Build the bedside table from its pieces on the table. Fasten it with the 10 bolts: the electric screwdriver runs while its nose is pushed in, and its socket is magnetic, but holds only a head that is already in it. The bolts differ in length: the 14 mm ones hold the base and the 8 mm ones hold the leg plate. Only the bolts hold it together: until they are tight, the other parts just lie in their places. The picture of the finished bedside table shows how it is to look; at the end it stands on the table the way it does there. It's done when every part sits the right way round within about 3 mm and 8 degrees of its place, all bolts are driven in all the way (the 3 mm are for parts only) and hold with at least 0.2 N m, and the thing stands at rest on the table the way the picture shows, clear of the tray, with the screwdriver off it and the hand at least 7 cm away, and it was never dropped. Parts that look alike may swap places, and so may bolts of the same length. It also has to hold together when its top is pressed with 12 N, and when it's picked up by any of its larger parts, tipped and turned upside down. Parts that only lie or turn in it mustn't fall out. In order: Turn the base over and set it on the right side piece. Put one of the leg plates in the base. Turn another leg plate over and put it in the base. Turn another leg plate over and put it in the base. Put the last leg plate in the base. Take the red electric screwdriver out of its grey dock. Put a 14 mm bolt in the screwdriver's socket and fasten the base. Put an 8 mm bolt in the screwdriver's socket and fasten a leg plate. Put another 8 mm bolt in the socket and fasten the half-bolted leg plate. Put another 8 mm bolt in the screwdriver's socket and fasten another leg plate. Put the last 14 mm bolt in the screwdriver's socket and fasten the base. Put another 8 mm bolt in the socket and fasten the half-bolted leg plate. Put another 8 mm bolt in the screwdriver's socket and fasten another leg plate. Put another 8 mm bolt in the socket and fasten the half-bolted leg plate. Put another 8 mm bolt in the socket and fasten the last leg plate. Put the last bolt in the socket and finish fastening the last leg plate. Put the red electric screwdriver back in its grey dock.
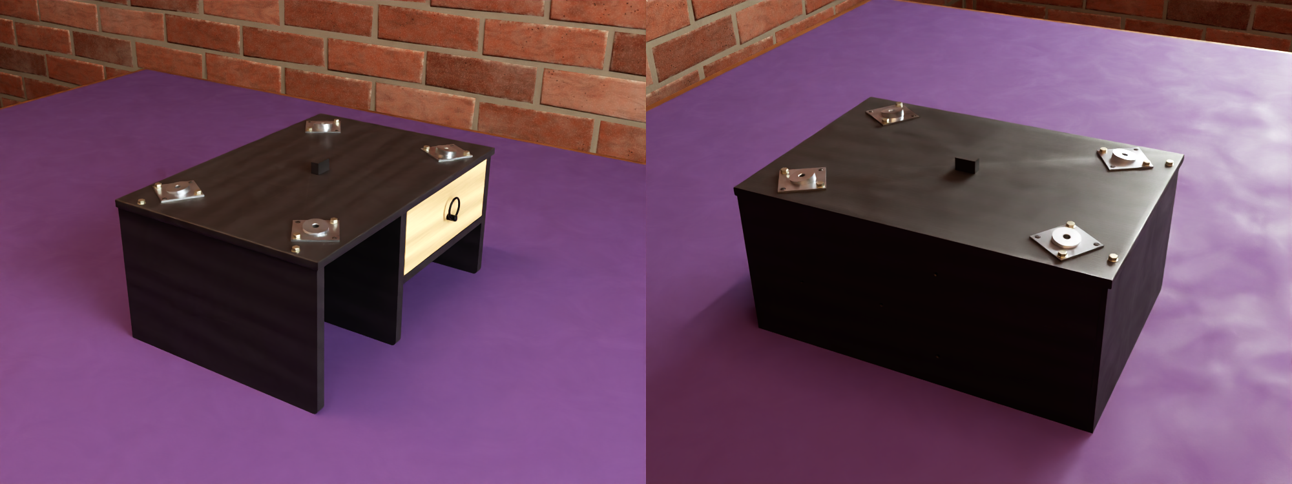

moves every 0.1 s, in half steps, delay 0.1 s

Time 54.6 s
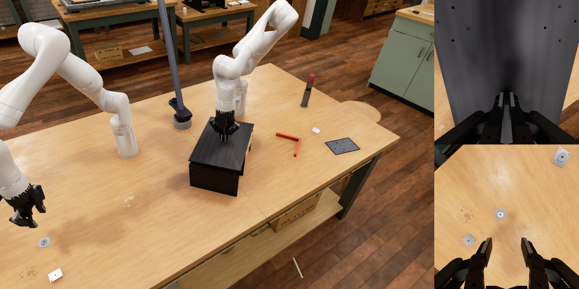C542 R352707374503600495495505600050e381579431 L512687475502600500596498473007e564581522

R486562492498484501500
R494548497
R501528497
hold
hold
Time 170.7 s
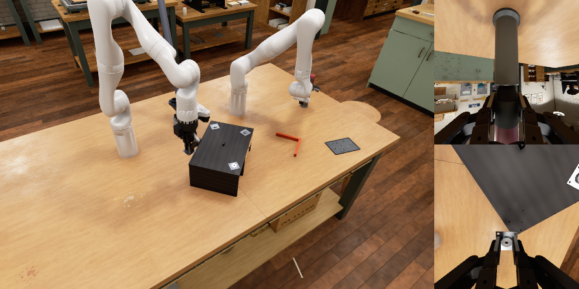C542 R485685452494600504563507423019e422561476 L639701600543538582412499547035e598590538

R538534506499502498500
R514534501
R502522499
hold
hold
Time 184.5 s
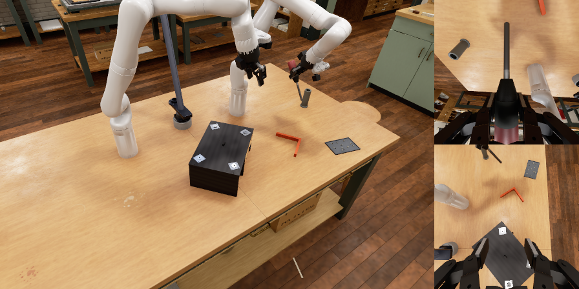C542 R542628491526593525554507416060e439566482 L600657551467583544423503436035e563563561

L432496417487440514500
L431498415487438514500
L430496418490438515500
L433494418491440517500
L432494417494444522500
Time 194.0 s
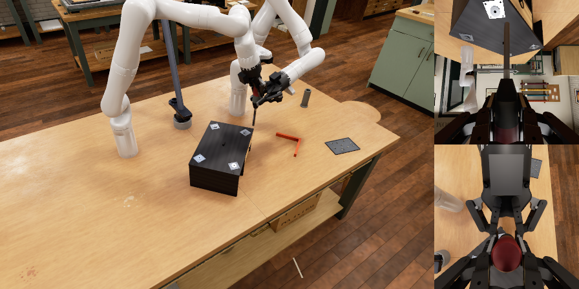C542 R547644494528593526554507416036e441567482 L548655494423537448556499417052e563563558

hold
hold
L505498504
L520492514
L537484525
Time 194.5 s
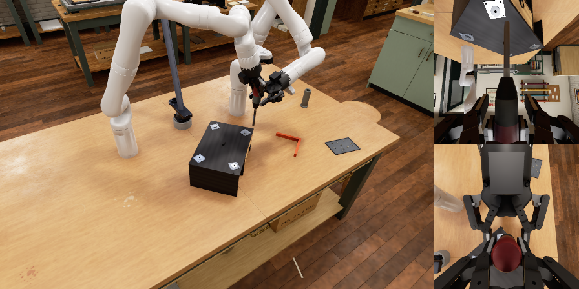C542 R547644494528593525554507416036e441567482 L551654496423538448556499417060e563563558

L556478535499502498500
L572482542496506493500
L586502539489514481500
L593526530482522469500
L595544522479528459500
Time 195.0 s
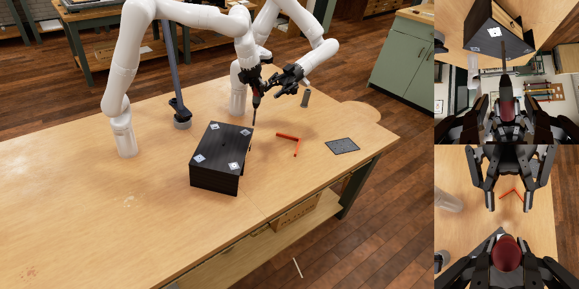C542 R547644494528593525554507416036e441567482 L570653505425544451548485413060e570565560

L592554517476530454460
L591556515475532452460
L591558515475532452460e535514501
L589556514478532453464
L589556514479532455500e535512521
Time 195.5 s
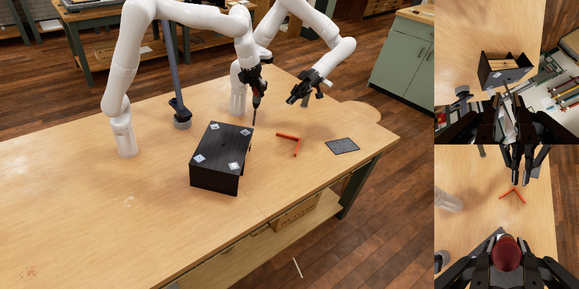C542 R547644494528593525554507416036e441567482 L597667508437567460504451413016e579569558

L589554514483536457500e543516524
L590554518485542458500
L589552516486546460500
L592554517488546459500
L592554517488546459500
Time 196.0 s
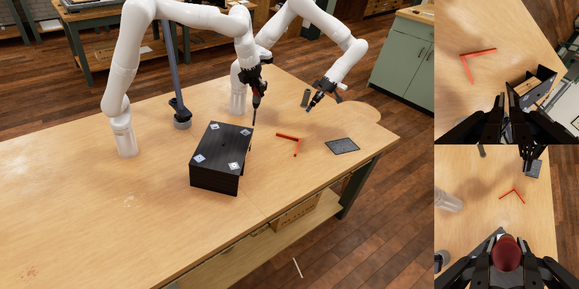C542 R547644494528593525554507416036e441567482 L619678510450582471457448427007e590575560

L594554516488548459500
L597554517492548461500
L596554515494550462500
L594554516499552466500
L590554513503554469500
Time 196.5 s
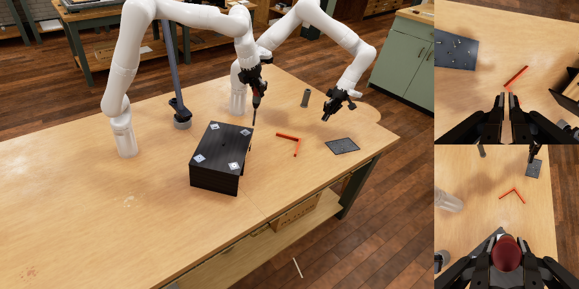C542 R547644494528593525554507416036e441567482 L645693514471595485412468465007e599582557

L590554513504554470500
L593554514506554469500
L592552517507554471500
L586548514505552472500
L567538513503540477500
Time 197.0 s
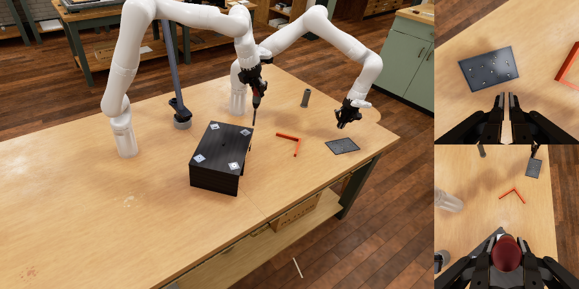C542 R547644494528593525554507416036e441567482 L665705516490600498401491507007e608592553

L547528510504528482500
L525514504501516490500
hold
hold
hold
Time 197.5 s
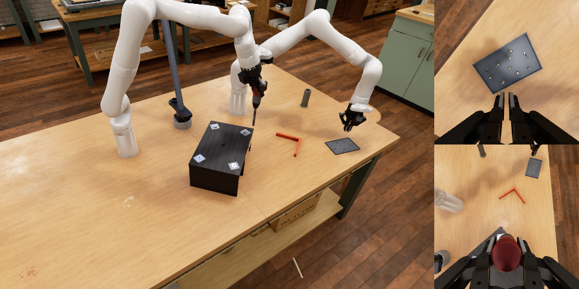C542 R547644494528593525554507416036e441567482 L671708518498600500402498521007e610594553

hold
hold
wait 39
L491500492502486499500
L476502482502468499500
L464502470500456500500
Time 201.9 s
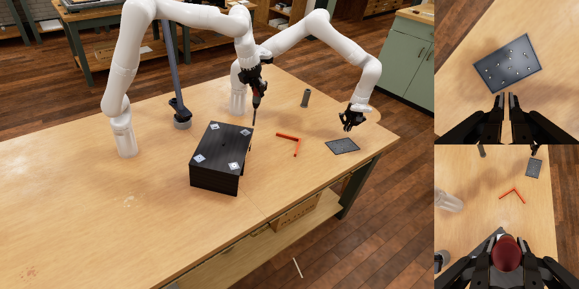C542 R547644494528593525554507416036e441567482 L670708516498600500401498514007e608593551

L466500473500448500500
L463502471500448500500
L460508470500448500500
L461520472500450500500
L465530474499452498500
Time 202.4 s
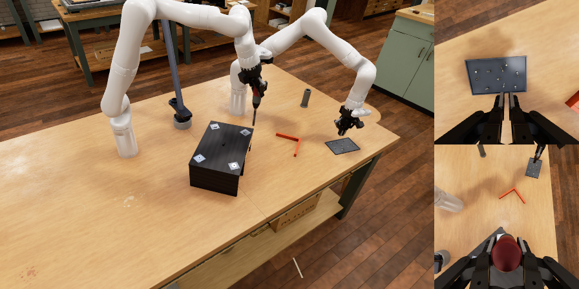C542 R547644494528593525554507416036e441567482 L661711509498600499407498463007e601590542

L475538480500466500500
L486540492500484500500
L497528499
L497514499500500500500
hold
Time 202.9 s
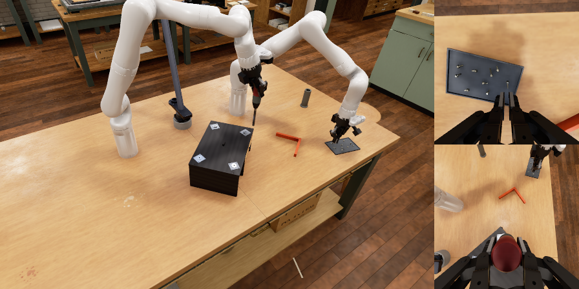C542 R547644494528593525554507416036e441567482 L657719507498600499415498448007e600593537

L502498499
hold
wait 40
L499512498
L499526498
L497532499
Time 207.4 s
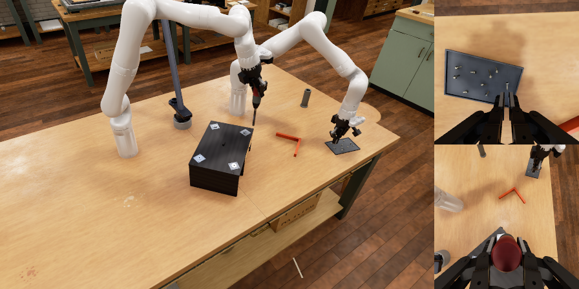C542 R547644494528593525554507416036e441567482 L657720506499600499415498448007e601594537

L500524500
L502516499
L500512500
hold
L500502500
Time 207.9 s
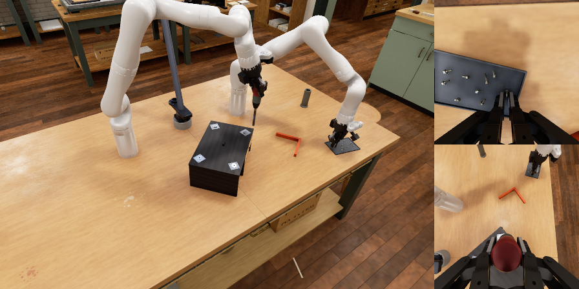C542 R547644494528593525554507416036e441567482 L657725506499600499415498448007e603596536

hold
L500502500500500500503
L500500500500500500497
hold
hold
hold
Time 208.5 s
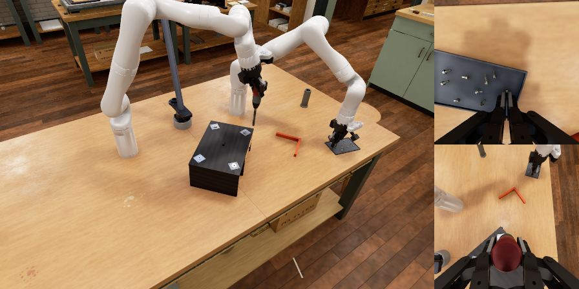C542 R547644494528593525554507416036e441567482 L657725506499600499415498448002e603596536

hold
L500502500
hold
L500504500
hold
L498506501
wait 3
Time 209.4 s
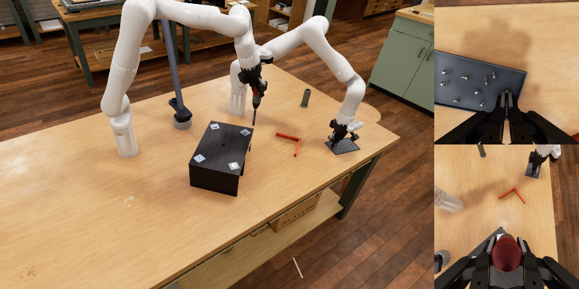C542 R547644494528593525554507416036e441567482 L657725506499600499415498448002e603596536

hold
hold
hold
hold
hold
Le513502515
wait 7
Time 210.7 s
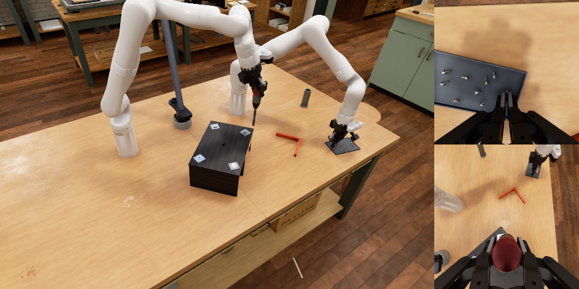C542 R547644494528593525554507416036e441567482 L657725506499600499415498448002e604596538

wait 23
L498500501
L498484501
R499498498497496499500 L497458499501502502500
R498496497492482498500 L490428494498510505500
R497496495486468496500 L473418488498520513500
R496496493481456495500 L446430478499536523500
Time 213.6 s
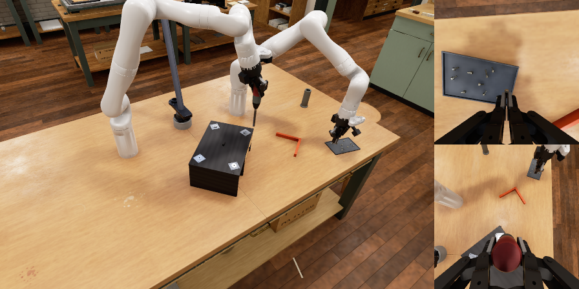C542 R546643493527593524564501423036e442567482 L654713505494600498411494455002e601590542

R498498492475448493500 L423448465498552533500
R500496491474446491500 L407466461497560539500
R500496491475444493500 L399476460495564544500
R499494489475446493500 L394482459496568546500
R498494492475446493500 L395482461493566545500
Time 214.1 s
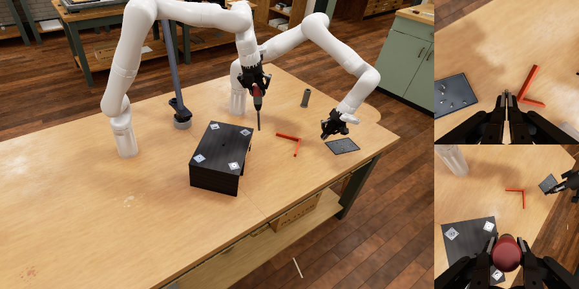C542 R544644491523596514594482471036e443568480 L627703492460591509410459513002e606596540

R498494492474446491500 L397482460483560547500
R499494489475446493500 L399484460474554551500
R499494489475446496500 L398484461469552554500
R498496492476446498500 L395482461468552553500
R497498495477446499500 L398480461468552553500
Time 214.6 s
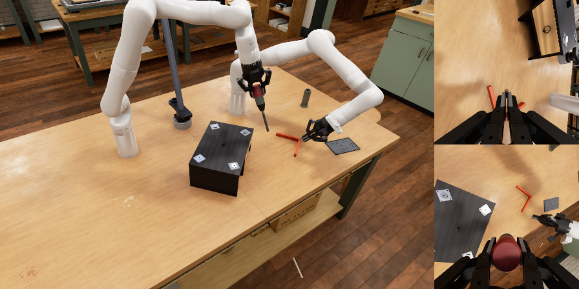C542 R543643488524597504595476520036e443568479 L602698482432572515448438559002e613611534

R498496492477446499500 L399480460466550554500
R499494489477444499500 L399480463460542555500
R497496490477444499500 L396476462454534556500
R497498490478446501500 L399478463452528557500
R498496492478446501500 L399480463452524557500
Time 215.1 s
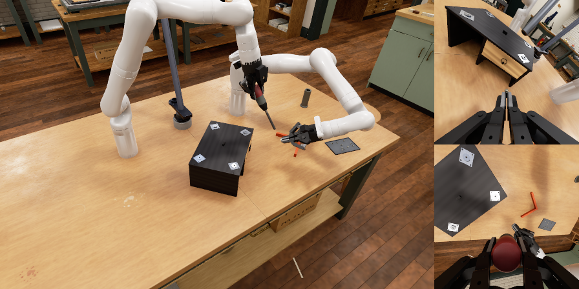C542 R542643484524597495568487572036e444568478 L573690472411538523507462592002e617629526

R500496491478446501500 L403482463452522557500
R498496492478446501500 L406482468456520552500
R498496492478446501500 L413490480467516539500
R500494491478446501500 L420496492478510526500
R500494491479446503500 L435500502488504516500
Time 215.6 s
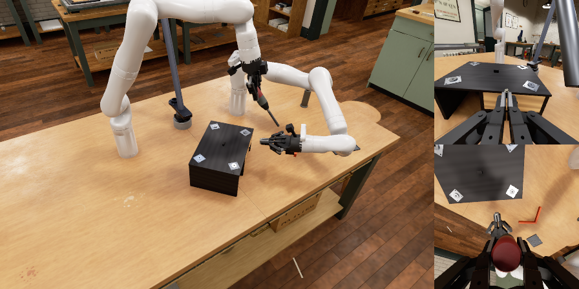C542 R541642480527596488528504596036e444569477 L553687467405514529528497596002e616646518

R499496489478446506500 L454502508
R500496491479446507500 L478502506500500500500
R498494492480446509500
R498494492480446509500
R497498490479448507500
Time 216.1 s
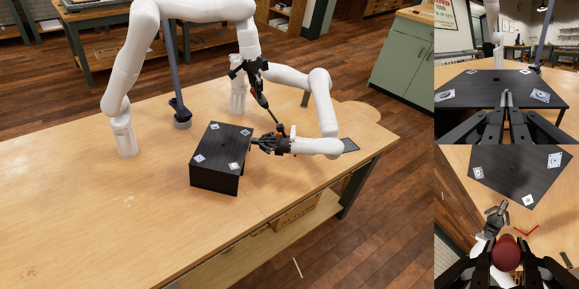C542 R542641477528595483472524593036e446570475 L547688468405512529529500596002e616645518

R498496492479448507500
R498496492479446507500 L500500500
R499496494480446509500
R498496492480448509500
R498494492481448511500
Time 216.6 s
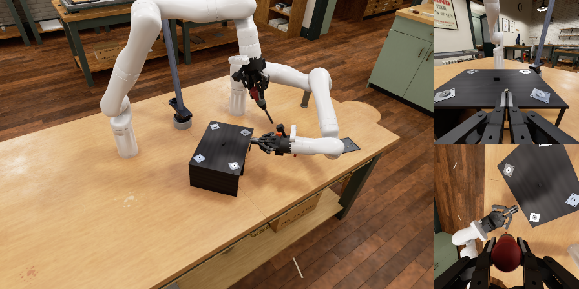C542 R542640474529593479430536562036e447571475 L547688468405512529529500596002e616645518

R497494490481448511500
R500496491482448513500
R498496492483448514500
R498496492483450514500
R498496492481450515500
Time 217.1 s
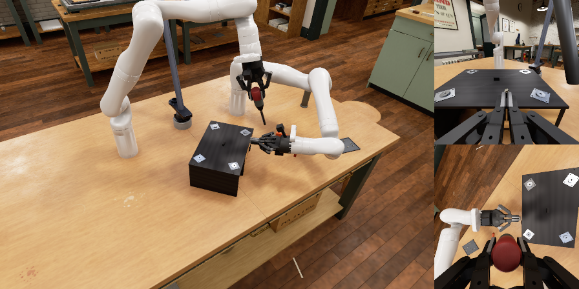C542 R543638472528593478406532515036e449572473 L547688468405512529529500596002e616645518

R498498492481448515500
R498496492482448517500
R497496490481450515500
R499500494483450514500
R499502494483450514500
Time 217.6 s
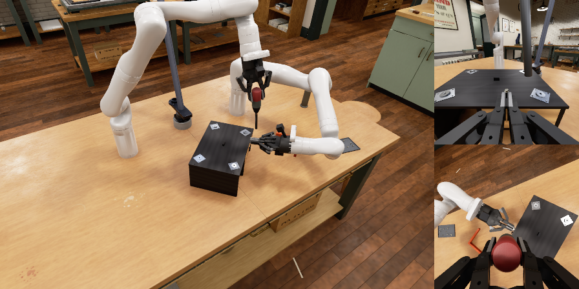C542 R544638471526593474408516465036e450573473 L547688468405512529529500596002e616645518

R499504494485456513500
R500518496490470510500
R501526497494484506500
R498518497498494504500
R498502501500498500500
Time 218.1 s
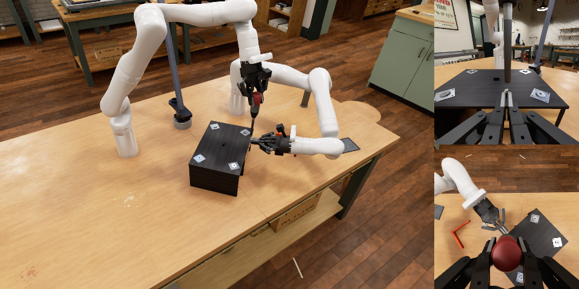C542 R544643470525593473416507446036e451574472 L547688468405512529529500596002e616645518

hold
R500498500
hold
hold
hold
hold
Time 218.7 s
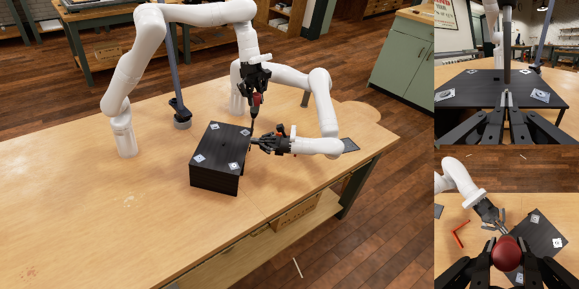C542 R544642470526593473416508446036e450573471 L547688468405512529529500596002e616645518

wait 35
R500500500 L500502500
R499516498 L498514501
R498534497 L497528502
R498542497 L497536502
R500538500 L500532500
R501528502 L502522499
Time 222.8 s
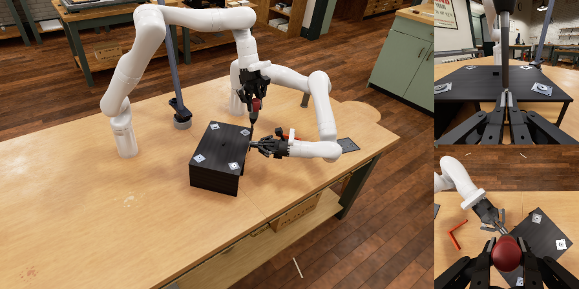C542 R544651470526593473416508446036e450574470 L546694469405512529529500596002e616650517

R500522500 L500514500
R499512498
R497508499 L500502500
R500506500 L500500500
R500508500
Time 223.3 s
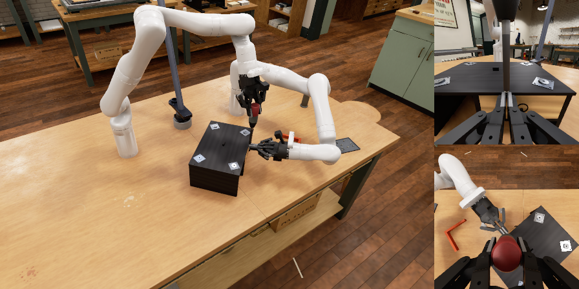C542 R544655470526593473416508446036e450574470 L547696469405513529529499596002e616651517

R500510500
R500512500
hold
R500510500 L500494500499500503500
L500494500501500506500
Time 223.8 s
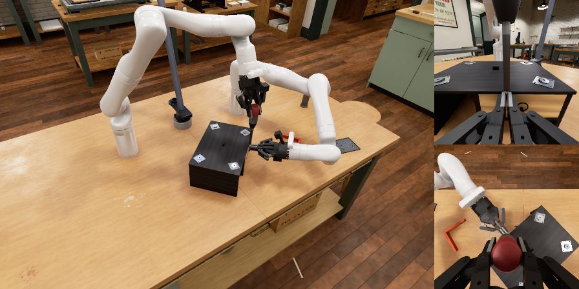C542 R544655470526593473416508446036e451574470 L547696469405512529529500596002e616651517

R500510500 L500496500503500510500
L497498499502500512500
R501508497 L497498499503500514500
R502510499 L498498501504500511500
R502510499 L498500501503500510500
